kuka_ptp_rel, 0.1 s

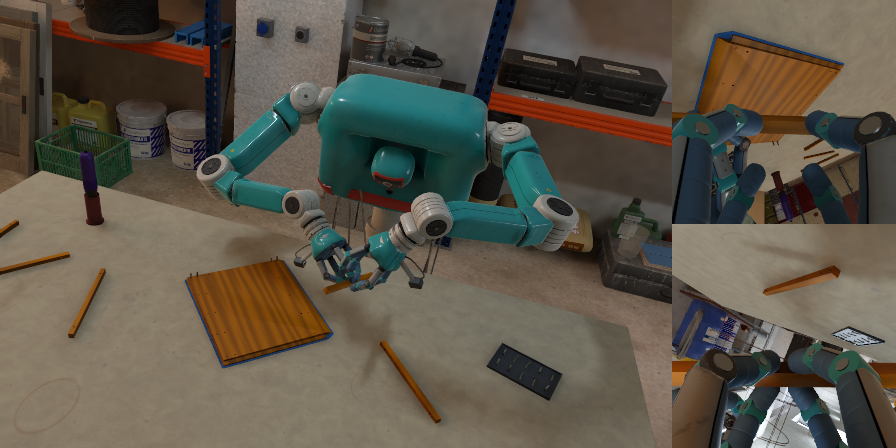R joints 45 39 -52 117 -138 44 129, 466 -7 143, 45 75 -49, -73 63 29, 13, tips 0 -13 123, 13 0 123, 0 14 122, -14 0 122. L joints 77 38 -60 87 -88 63 84, 532 12 206, 13 -58 -80, 93 36 -11, 43, tips 0 28 123, 28 0 123, 0 -28 123, -28 0 123. Torso joints 405. Base. Camera 1457 162 915, -83 -18 -53, -28 95 12

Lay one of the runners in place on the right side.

R: PTP_REL {A1 0.74, A2 1.52, A3 0.41, A4 0.50, A5 3.21, A6 2.68, A7 0.82}
R: GRIP(0.0)
L: PTP_REL {A1 0.80, A2 0.49, A3 -0.67, A4 0.00, A5 0.14, A6 1.69, A7 3.63}
